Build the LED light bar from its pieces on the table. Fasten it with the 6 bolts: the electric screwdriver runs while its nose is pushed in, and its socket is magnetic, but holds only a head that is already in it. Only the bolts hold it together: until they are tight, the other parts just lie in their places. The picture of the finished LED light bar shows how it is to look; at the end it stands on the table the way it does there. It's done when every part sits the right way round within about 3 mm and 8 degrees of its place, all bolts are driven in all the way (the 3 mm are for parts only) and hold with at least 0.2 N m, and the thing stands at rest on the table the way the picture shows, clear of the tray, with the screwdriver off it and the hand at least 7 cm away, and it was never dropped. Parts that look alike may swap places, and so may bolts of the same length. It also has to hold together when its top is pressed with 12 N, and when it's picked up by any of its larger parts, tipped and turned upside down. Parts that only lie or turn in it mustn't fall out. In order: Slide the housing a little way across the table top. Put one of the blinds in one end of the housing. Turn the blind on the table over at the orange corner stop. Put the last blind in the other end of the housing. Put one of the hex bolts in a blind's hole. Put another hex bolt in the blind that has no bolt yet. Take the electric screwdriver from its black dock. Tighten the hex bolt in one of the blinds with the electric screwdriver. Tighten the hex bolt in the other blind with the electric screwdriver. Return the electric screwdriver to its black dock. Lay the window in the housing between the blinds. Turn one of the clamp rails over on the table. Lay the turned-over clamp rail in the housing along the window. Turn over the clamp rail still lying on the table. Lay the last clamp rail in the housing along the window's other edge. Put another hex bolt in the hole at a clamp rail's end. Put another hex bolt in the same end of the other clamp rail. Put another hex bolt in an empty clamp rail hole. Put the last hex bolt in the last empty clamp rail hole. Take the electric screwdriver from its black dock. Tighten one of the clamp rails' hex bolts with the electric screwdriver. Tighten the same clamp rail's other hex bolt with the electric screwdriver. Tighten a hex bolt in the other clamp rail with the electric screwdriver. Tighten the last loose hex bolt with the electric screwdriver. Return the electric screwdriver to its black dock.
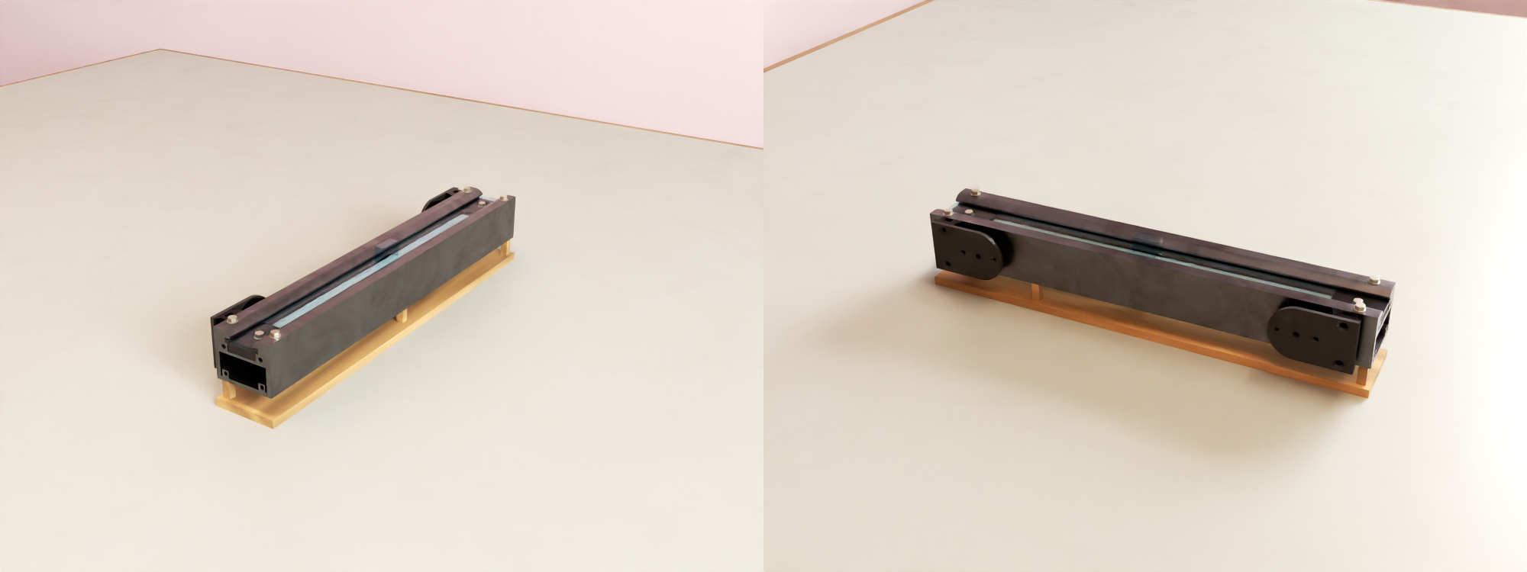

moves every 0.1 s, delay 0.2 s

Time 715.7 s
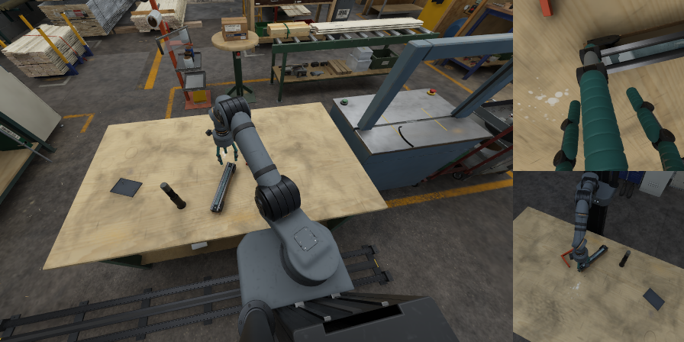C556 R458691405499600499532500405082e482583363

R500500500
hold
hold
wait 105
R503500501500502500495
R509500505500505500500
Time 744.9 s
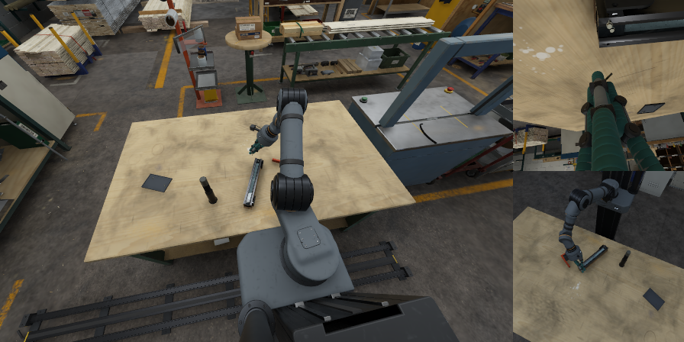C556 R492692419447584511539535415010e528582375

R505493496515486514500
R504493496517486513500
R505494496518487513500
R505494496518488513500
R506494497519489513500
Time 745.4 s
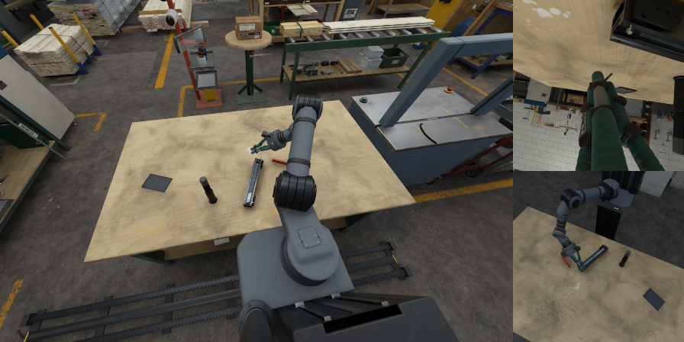C556 R495688417425564516546567442010e542589376

R505494497520489512500
R505496496520491512500
R504500496519492512500
R504511497515494509500
R502521498511496506500
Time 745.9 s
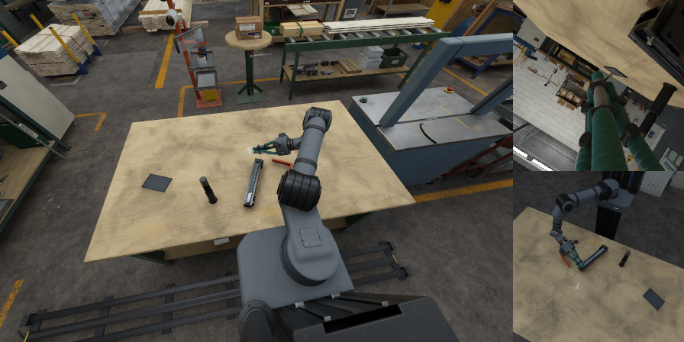C556 R498685415410539519535591480010e554602377

R500522498
R499518498502500501500
R500509499
R500503500
hold
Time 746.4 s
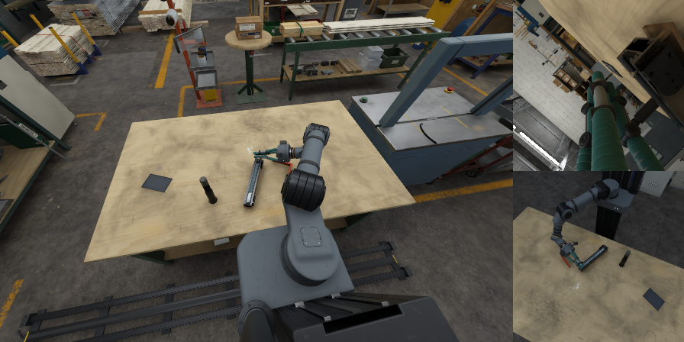C556 R499694414406529518528596494010e559620376

hold
hold
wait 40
R500502499
R501504499
R501505499
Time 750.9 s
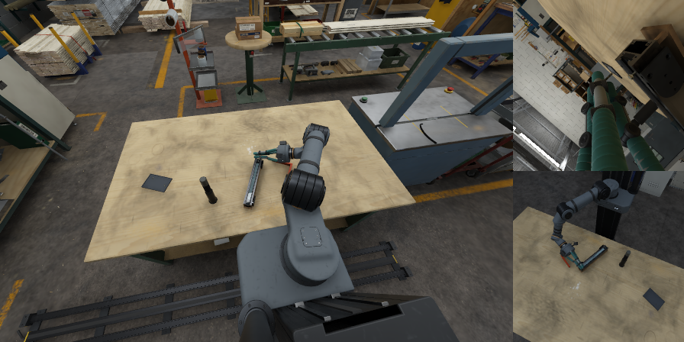C556 R499695414406529519528596494010e559620376

R501505498
R501504498
R500503500
R500502500
R500502500
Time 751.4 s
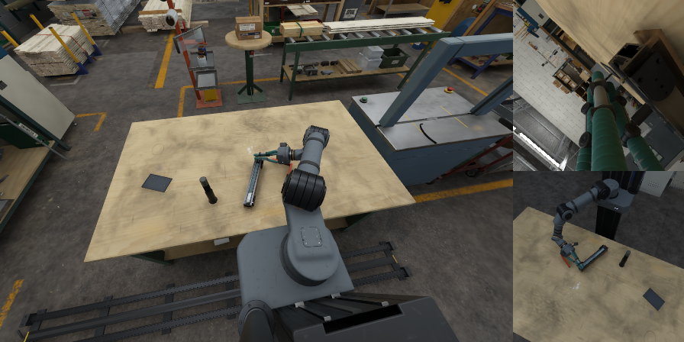C556 R499697413406529519528596494010e559622376

R500502500
R500502500
hold
hold
R500500500
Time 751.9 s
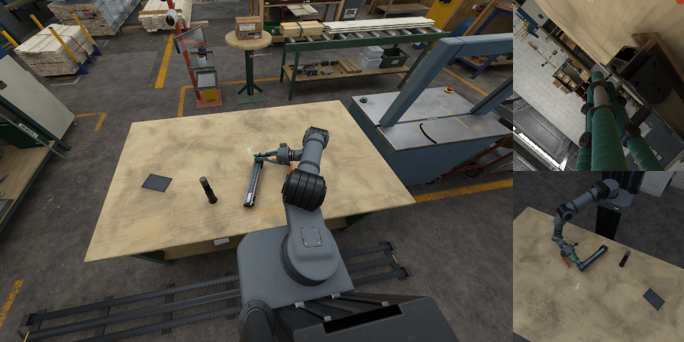C556 R499698413406529519528596494010e559623376

hold
R500501500
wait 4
R500501500
hold
R500502500
hold
R500500500
hold
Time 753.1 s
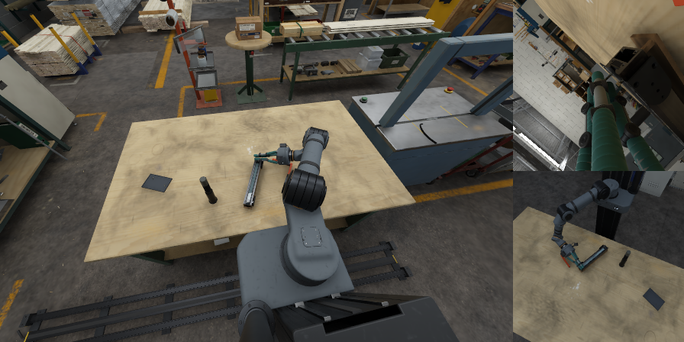C556 R499698413406529519528596494010e559624376

hold
hold
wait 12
R500499500
hold
R499499501
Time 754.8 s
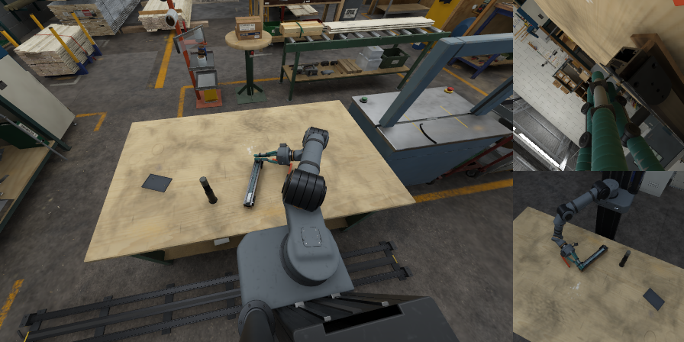C556 R499698413406529519528596494010e559624376

hold
R500500500
hold
R501501500
R500501500
hold
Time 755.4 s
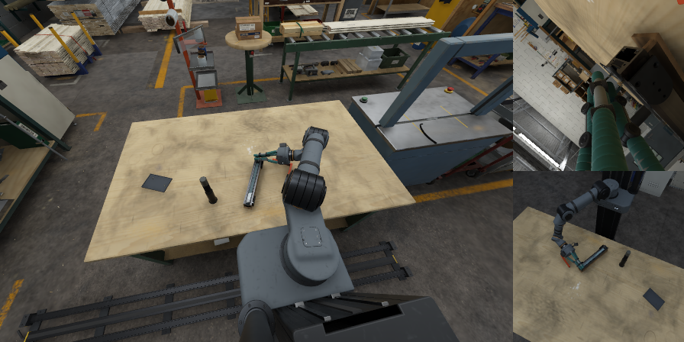C556 R499698413406529519529596494010e559623376

hold
R500501500
hold
hold
hold
hold
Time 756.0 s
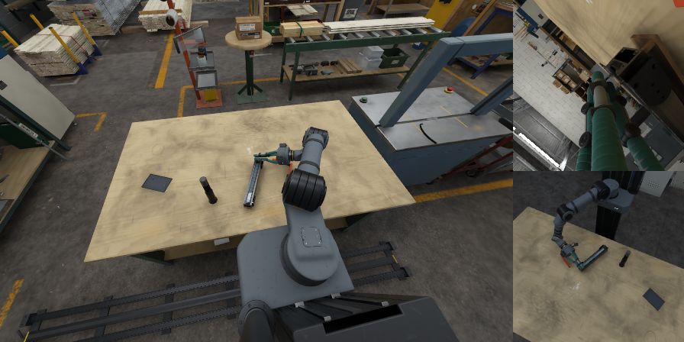C556 R499699413406529519528596494010e559624375

R500501500
hold
R500502500
hold
R501501500
R501501500
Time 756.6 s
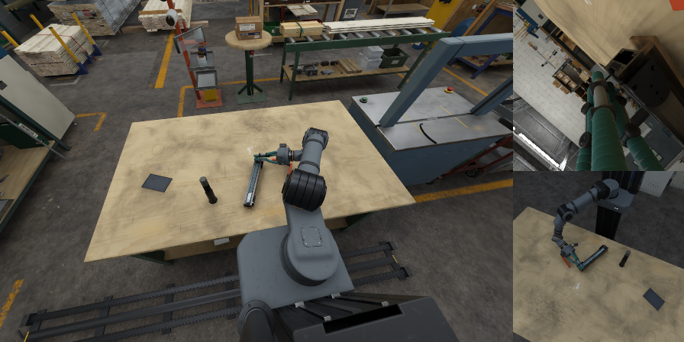C556 R499699413406529519528596494010e559625375

hold
hold
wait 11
R500500500500500500504
hold
hold
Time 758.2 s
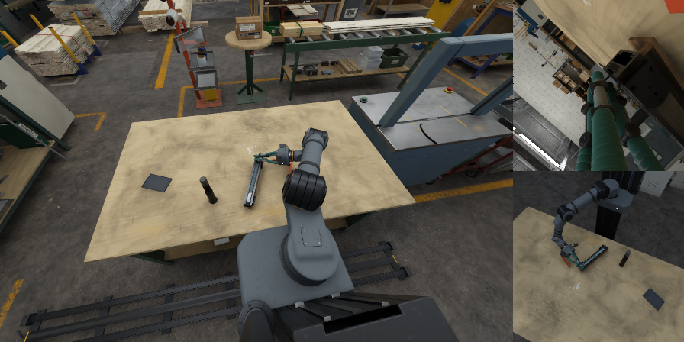C556 R499700413406529519528596494010e559625375

hold
hold
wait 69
R503498500
R507495499
R510487498
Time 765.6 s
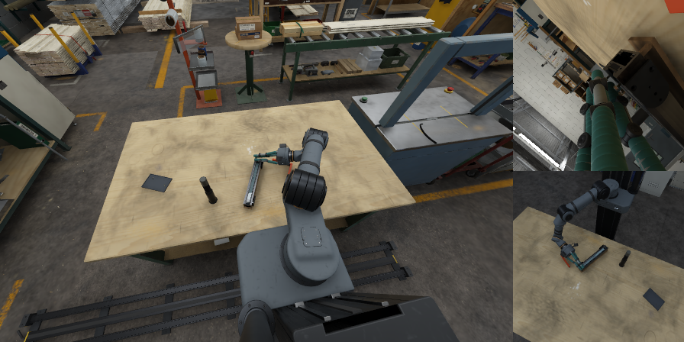C556 R499700413406529519528596494014e559625375

R510478497
R509471497501499497500
R507467497504498491500
R505473495506496485503
R503487494508493480500
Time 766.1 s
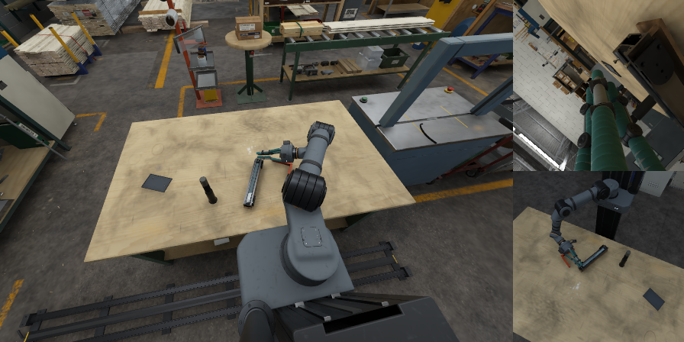C556 R504691412407531519530595495014e562614375

R502498494509492477500
R502502495508491476495
R502503495507490476494
R502503495506489476500
R502502495506489476500
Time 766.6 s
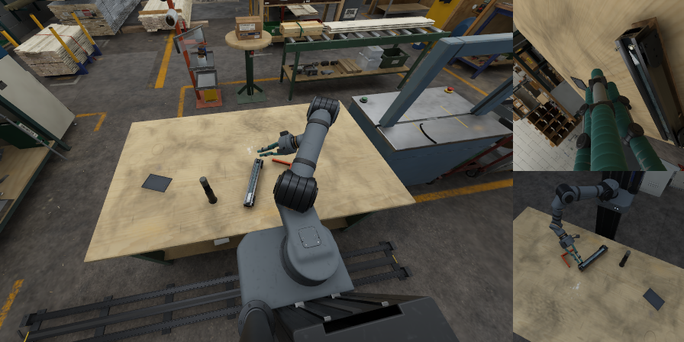C556 R506684410420557517559580511017e553586372

R503502496505488476500
R503502495504487476500
R503502495503487476500
R502502495501486477503
R502501495500486477500
